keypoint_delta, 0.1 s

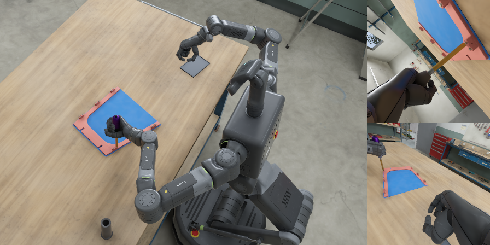R 183 1438 1413, -3 94 -35, -100 0 9, 0, tips 18 36 107, 18 58 108, 6 43 74, -10 40 66, -22 39 59. L -170 1468 1005, -99 10 -12, 11 -15 -98, 0, tips 36 -63 103, 20 -36 71, 6 -34 71, -9 -30 66, -21 -29 64. Base. Camera 1631, 10 80 59, 99 -12 0

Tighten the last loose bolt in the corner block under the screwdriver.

R500500500t500500499i500500500m500500500r500500500l500500500 L499500501500501500500501500t499498499i502492484m499491486r499488489l499490481 B500500500
